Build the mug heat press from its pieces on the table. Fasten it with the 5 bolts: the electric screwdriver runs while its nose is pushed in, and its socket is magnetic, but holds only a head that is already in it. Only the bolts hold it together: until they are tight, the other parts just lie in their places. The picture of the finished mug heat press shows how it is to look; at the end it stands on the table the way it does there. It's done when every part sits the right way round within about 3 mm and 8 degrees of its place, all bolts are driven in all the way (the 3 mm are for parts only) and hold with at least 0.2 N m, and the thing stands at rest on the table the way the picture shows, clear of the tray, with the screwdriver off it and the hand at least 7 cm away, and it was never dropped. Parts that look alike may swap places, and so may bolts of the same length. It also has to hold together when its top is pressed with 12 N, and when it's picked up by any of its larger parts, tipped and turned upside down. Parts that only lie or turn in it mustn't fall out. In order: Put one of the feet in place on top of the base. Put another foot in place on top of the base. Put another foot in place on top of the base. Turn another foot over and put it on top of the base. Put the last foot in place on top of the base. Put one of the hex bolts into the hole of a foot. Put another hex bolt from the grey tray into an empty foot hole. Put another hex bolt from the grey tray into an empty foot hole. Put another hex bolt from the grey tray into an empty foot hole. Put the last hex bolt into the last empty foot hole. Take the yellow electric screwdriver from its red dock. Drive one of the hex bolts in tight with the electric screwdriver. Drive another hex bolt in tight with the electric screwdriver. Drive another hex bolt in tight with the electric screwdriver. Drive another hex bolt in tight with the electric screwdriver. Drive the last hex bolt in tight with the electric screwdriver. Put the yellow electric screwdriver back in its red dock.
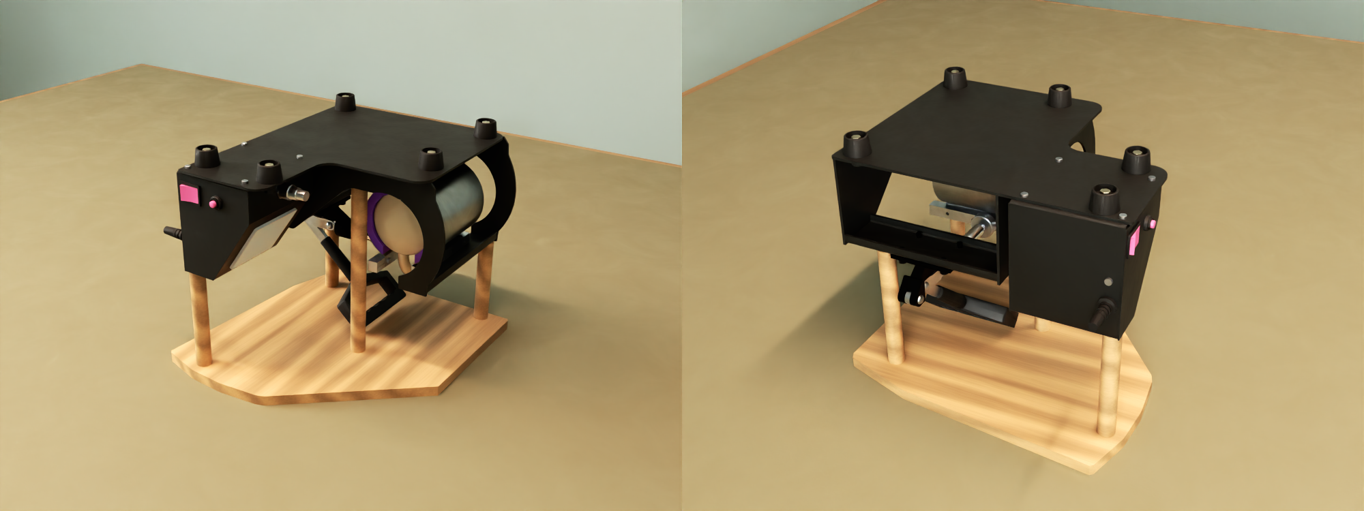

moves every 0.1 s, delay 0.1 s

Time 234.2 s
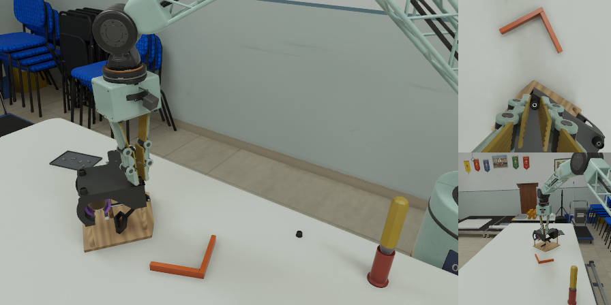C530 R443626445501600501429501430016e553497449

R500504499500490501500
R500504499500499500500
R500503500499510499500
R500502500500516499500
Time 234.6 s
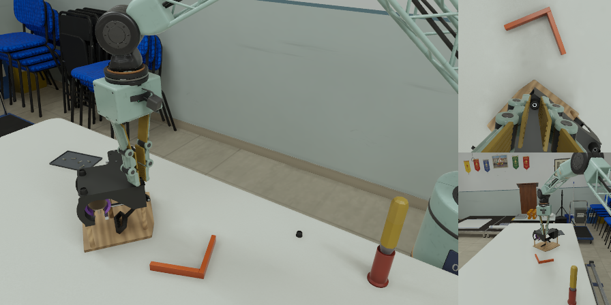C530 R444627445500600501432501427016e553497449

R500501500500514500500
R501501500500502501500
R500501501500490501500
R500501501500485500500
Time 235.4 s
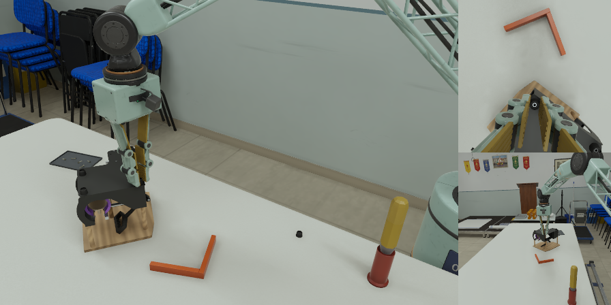C530 R444627445501600501432501427016e553498449

R499501500500514501500
R500501500500502500500
R500501500500492500500
R500501500500492500500
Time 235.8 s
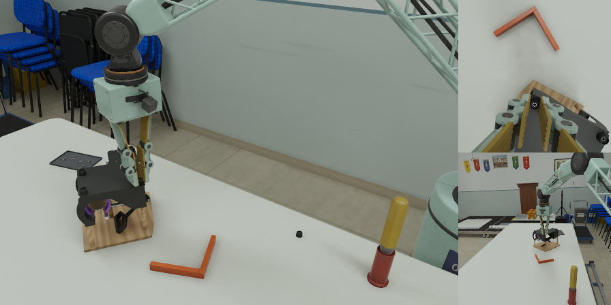C530 R444627445500600501425501434016e553497449

hold
hold
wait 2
R500501500500500500514
R500501500500500500511
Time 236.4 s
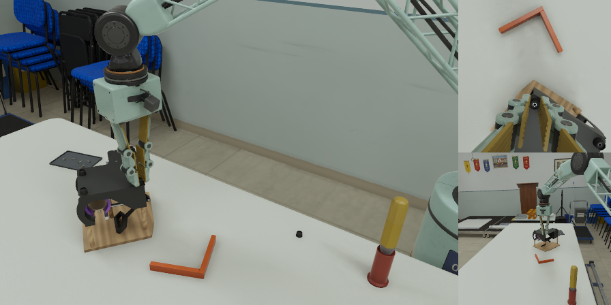C530 R444627445500600501428500430016e553497449

hold
hold
hold
hold
hold
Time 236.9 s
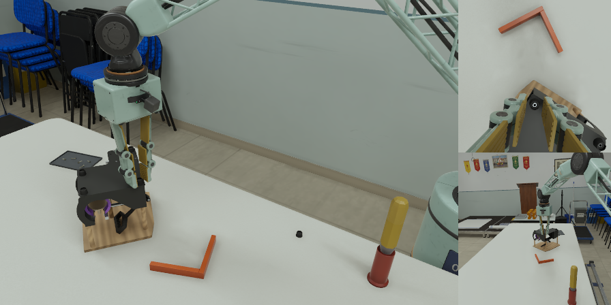C530 R444627445500600501428500430027e553497449

R500495499
R500489499500500500506
R500483500
R500481500
R500485500500500499496
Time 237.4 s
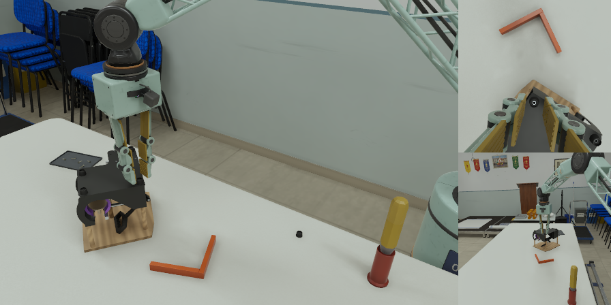C530 R444622445500600501428500430033e555495449

hold
hold
R500501500500500500500
R500500500
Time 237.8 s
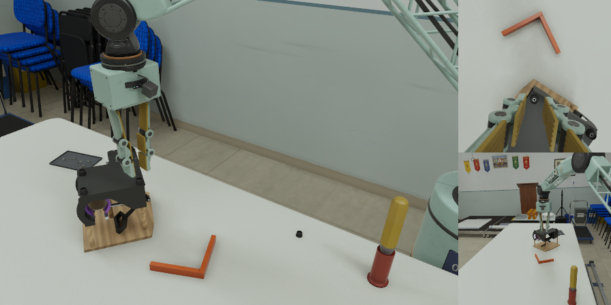C530 R444619445500600501428501430029e555495449

hold
hold
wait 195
R501495500
R503485500
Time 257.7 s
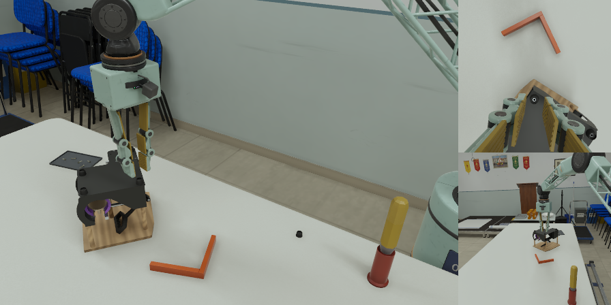C530 R444619445500600501428501430029e555495449

R511475499500500500504
R524469498
R537470498
R546476498
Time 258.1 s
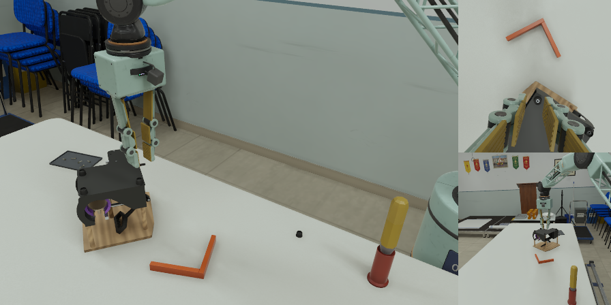C530 R451609445500600501428500430033e566485449

R550486498
R553493499
R553500501500499498500
R552508501
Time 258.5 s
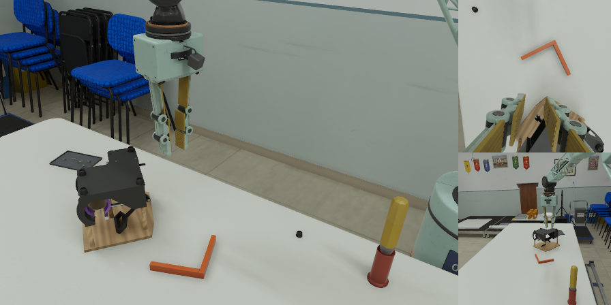C530 R472604444498600501429499430033e584470449

R551515500500500498505
R550521500
R548525501500499497504
R545529501
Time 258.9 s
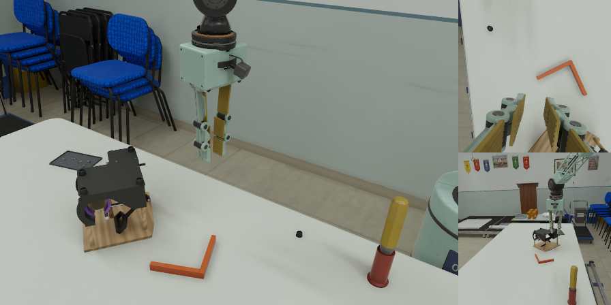C530 R494611445498600501429499430038e597463449

R544531501
R543533501
R542533501
R541533501
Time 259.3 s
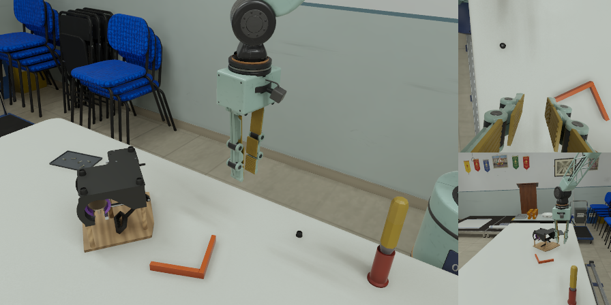C530 R512624445499600501430500429037e601461449

R541534502
R540534502500499499500
R539535501
R540535500
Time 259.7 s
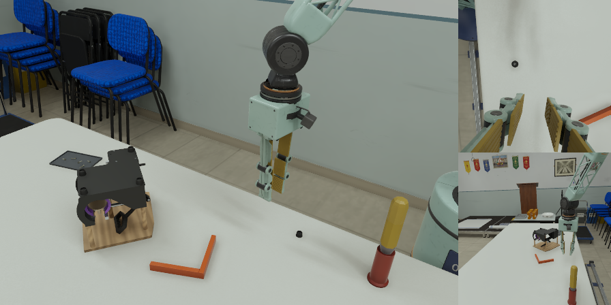C530 R529639446499600501430500428037e601461450

R537535500
R532532501
R523528501
R513523501
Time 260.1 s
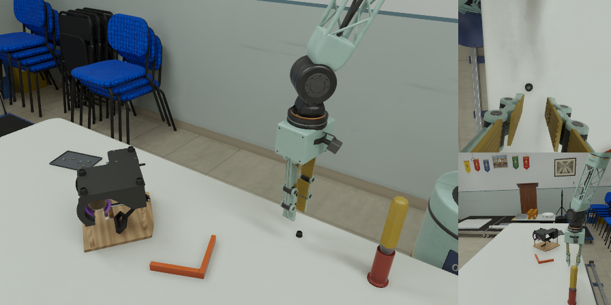C530 R544654446500600501430500428037e596464449

R505515500
R501506500
hold
R500500500
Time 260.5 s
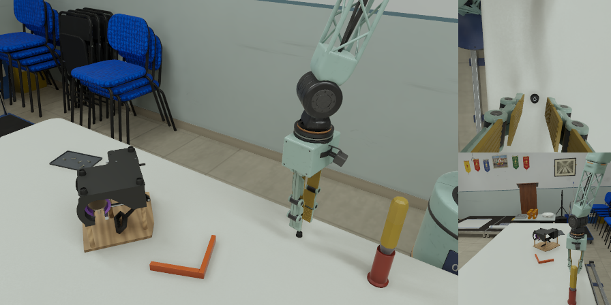C530 R546659446500600501430501428037e592466449

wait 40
R500500500500500500492
R500505500
R500514500500500500491
R500520500
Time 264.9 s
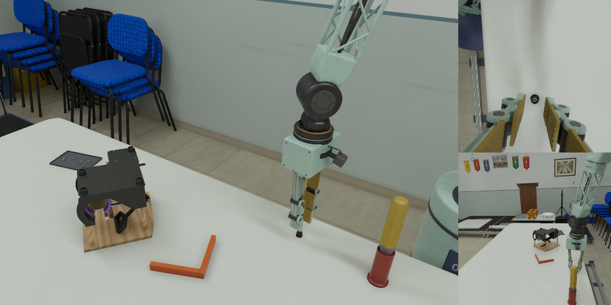C530 R546662446501600501430501428028e589467449

R500520500
R501515500
R500509499
R500503500
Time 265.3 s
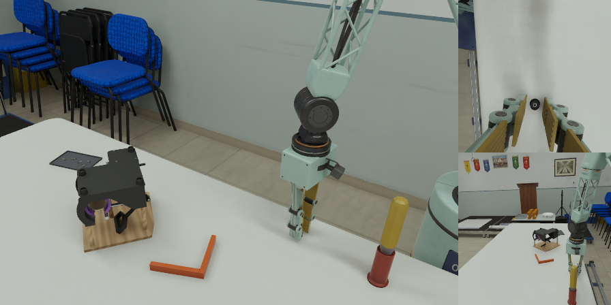C530 R547668446501600501430501428028e583471448

R500502500
hold
hold
R500500500500500500481
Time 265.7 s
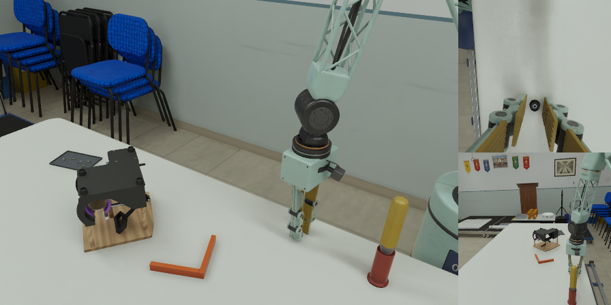C530 R547669446500600501430501428028e582472448

hold
hold
hold
hold
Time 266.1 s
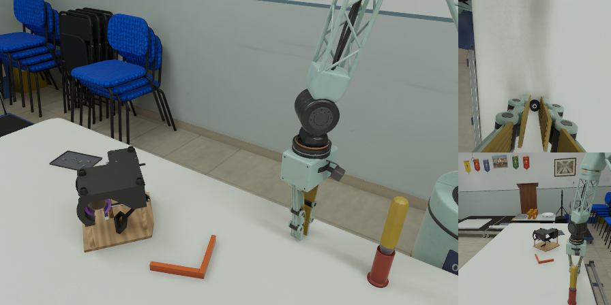C530 R547669446500600501430501428016e582472448

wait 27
R500497500
R499491500
R500486500
R500483500
R500484500
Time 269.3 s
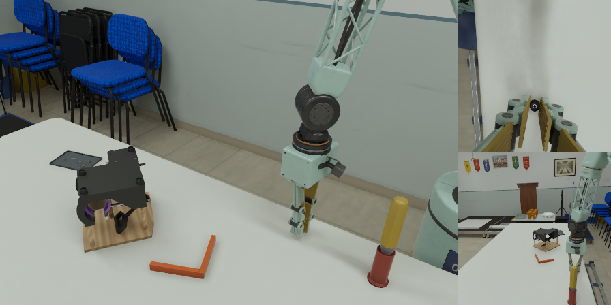C530 R547665446500600501430501428016e588468449

R500491500
hold
hold
hold
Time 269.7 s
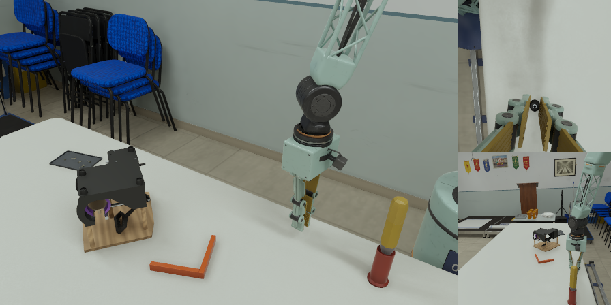C530 R546662446501600501430501428016e590467449

B500499500
B499495500
B499488500
R500500501 B500479500
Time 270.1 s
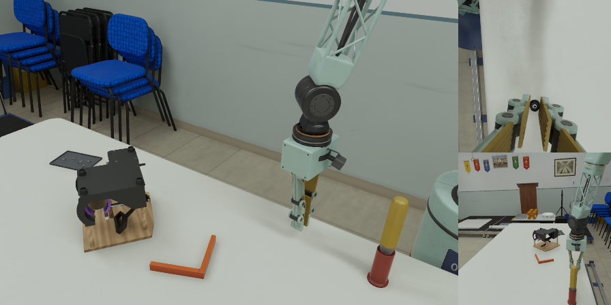C530 R545661448500600501430500428016e588467450

B500470500
B500462500
B500456500
B500450500
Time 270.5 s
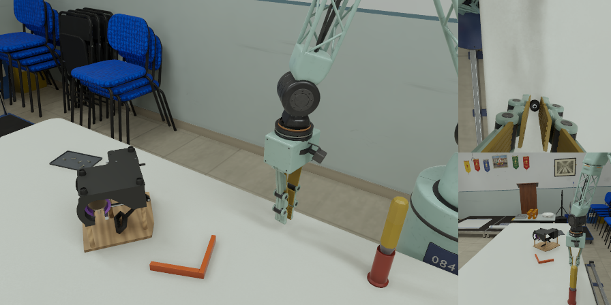C530 R532661456500600501430501428016e575467459

B500444500
B499439500
B499436500
B500434500
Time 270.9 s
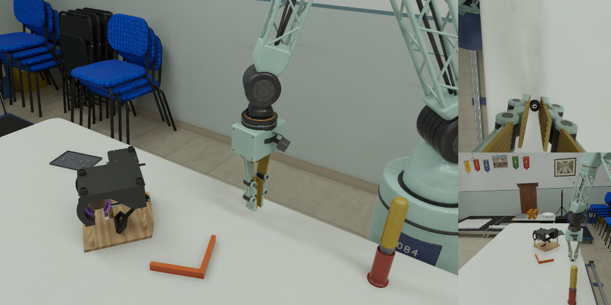C530 R511661471500600501430501428016e554467473

B500433500
B500433500
B500433500
B499435500
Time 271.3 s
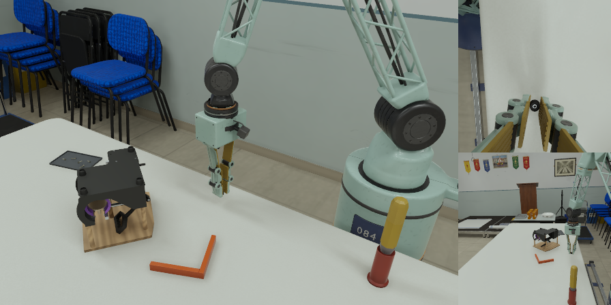C530 R487662486501600501430501428016e531467489

B499438500
B500443500
B500447501
B500453500
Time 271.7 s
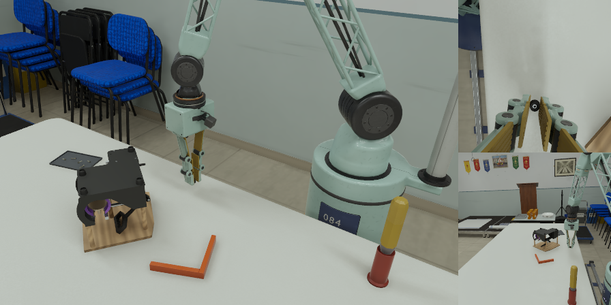C530 R467662500501600500430501428016e510467503

B500460500
R500499500501500501500 B499467500
R500499500 B499475500
B500484500
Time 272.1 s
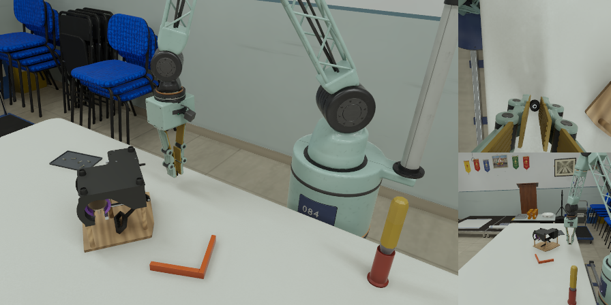C530 R454661509500600501430501428016e498467511

B500492500
hold
hold
hold
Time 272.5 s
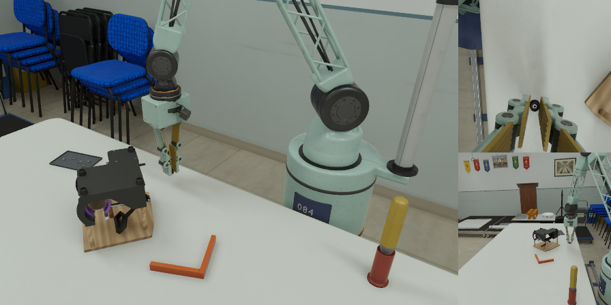C530 R453661510500600501430501428016e496467512

hold
hold
hold
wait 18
R500493500
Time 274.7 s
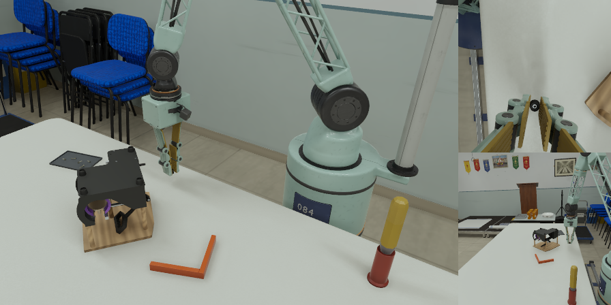C530 R453661510500600501430501428016e496467512

R500483500
R500469500500503500500
R499458499500508500500
R499449499500514499500
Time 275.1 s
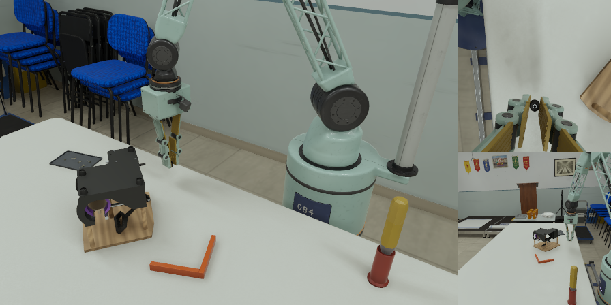C530 R453649510499600501427500432016e509460512

R498446498500519499500
R495446497499523499500
R492447495499524499500
R484452489500524498500
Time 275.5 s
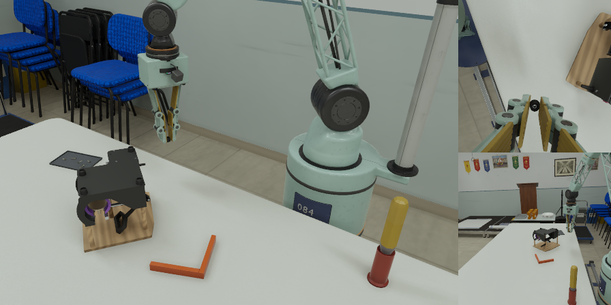C530 R451626508499600501409500458016e529452513

R474460481500524499500
R463474473500524499500
R458486469499523499500
R455495466498523500500
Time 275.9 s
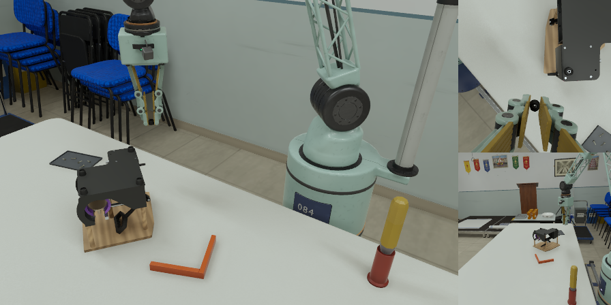C530 R437613498501600502400501492016e527453509

R455499466498523501500
R458503468499520502500
R463508472499514502500
R475513481498509502500
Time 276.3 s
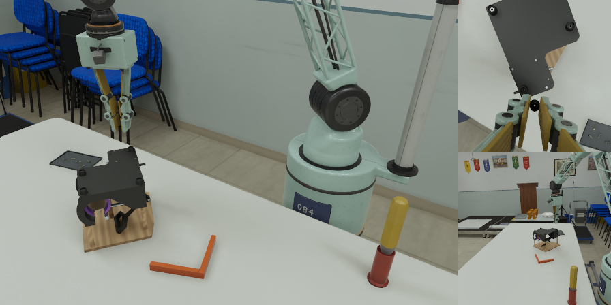C530 R420614485503600502402502521016e513459503

R488518491
R497515497
hold
R500501500500501501500
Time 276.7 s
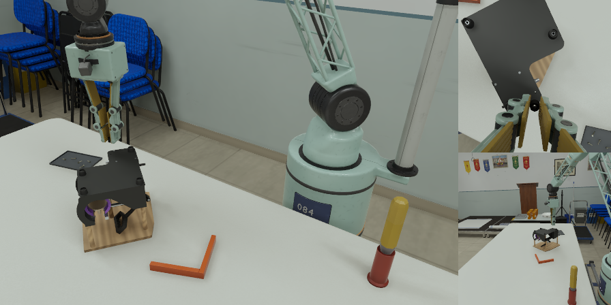C530 R417619483501600500403501524016e508461502

hold
R500501500
hold
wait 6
R500501499
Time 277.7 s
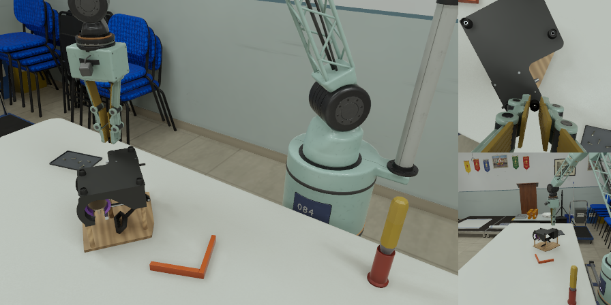C530 R417619483501600501403500525016e509461502

R499505496500500501500
R499510492501500503500
R499514491
R499513493
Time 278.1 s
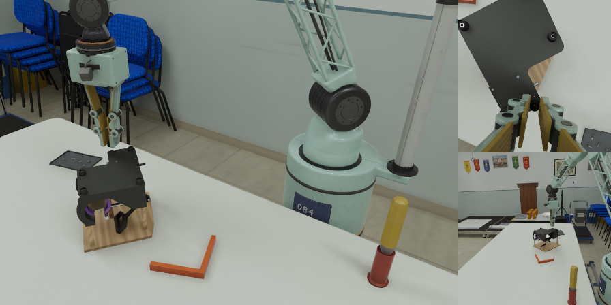C530 R417623480498600502403498525016e507462499

R498509497
R499504499
R500503500
R500503500
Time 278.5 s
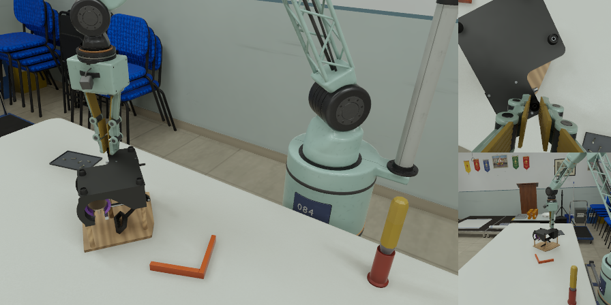C530 R417626479498600501403498525016e505463499

R500502500
R501501500
hold
hold
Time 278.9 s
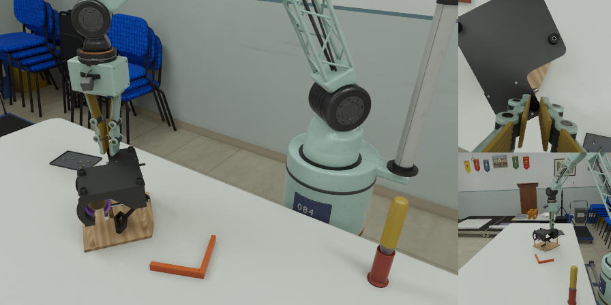C530 R417626479498600501403498525016e505463499

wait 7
R500501500
R500501500501500500500
R500502500
hold
hold
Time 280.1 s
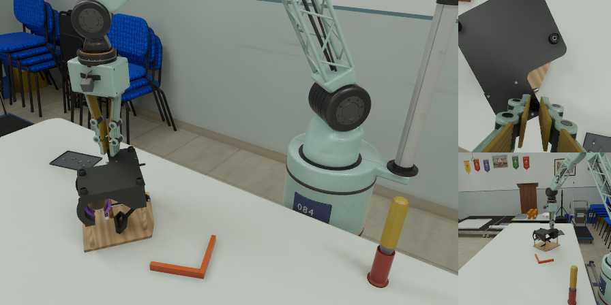C530 R417627479498600502403497525016e505463498

R500501500
hold
hold
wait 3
R500501500500500500515
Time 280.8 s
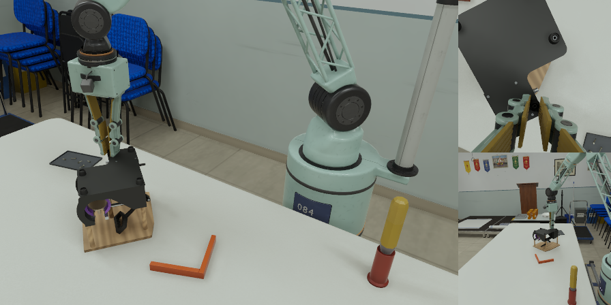C530 R417627479498600502403497525016e505463498

R500501500500500500511
hold
hold
hold
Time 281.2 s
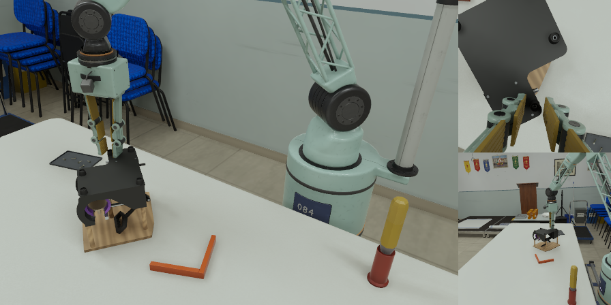C530 R417627479498600502403498525031e505463498

hold
R500500500500500500506
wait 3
R500497500
R500490500
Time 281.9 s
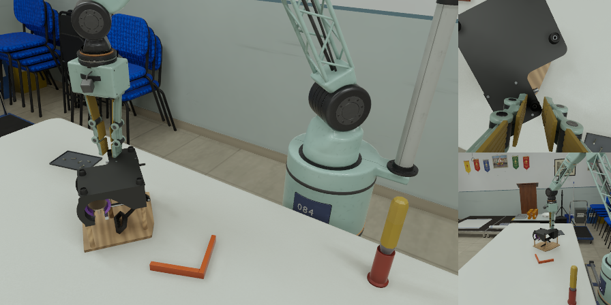C530 R417627479498600502403498525027e505463498

R500484500500500500505
R500481500
R499483500
hold
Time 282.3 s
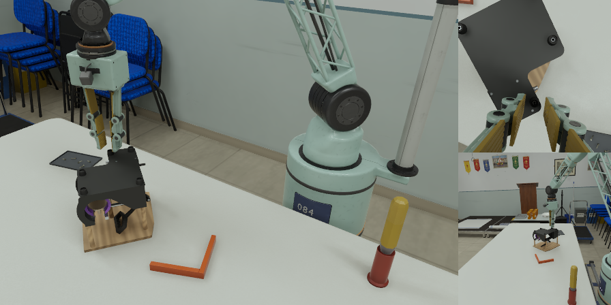C530 R417621479498600502403497525032e509461499

hold
hold
hold
R500500500500500500503
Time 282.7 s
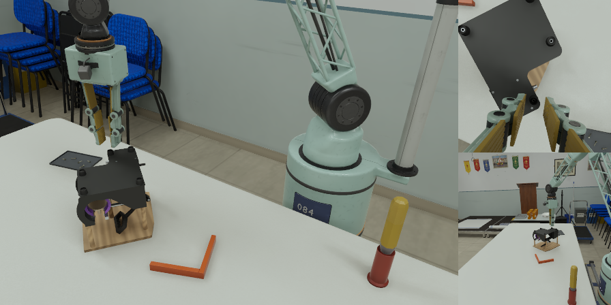C530 R417619480498600502403498525032e509461499

R500500500500500500503
R500500500500500500503
R500500500500500500494
hold
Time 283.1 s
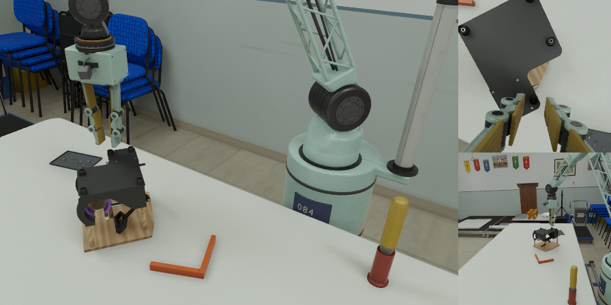C530 R417619480498600502403497525035e509461499

hold
hold
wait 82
R499496501
R498489504
